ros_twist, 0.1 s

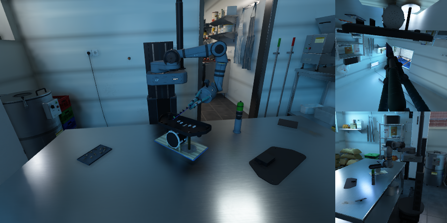R 452 165 197, 69 -70 -18, 37 55 -75, 7. Base. Camera 1293 7 512, -93 3 -37, 5 100 -5

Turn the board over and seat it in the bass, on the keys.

twist: {linear: {x: 0.005, y: 0.001, z: 0.008}, angular: {x: 0.82, y: -0.87, z: -0.23}}
gripper: {position: 0.001}
cmd_vel: {linear: {x: 0.000, y: 0.000}, angular: {z: 0.00}}
